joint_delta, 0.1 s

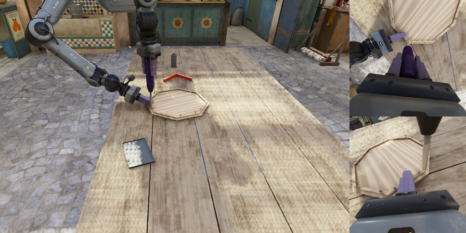R joints 49 40 -118 94 26 -4 -126, 416 -33 37, 47 76 -44, 85 -52 0, 0. L joints 107 -4 -124 89 -55 17 124, 459 -41 218, 0 -1 -100, 86 51 0, 34. Torso joints 479. Base. Camera 1377 -333 595, -77 35 -54, 41 91 1

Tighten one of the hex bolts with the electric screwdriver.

R500499498498495496501500 L498504500507501494502467 B500500500
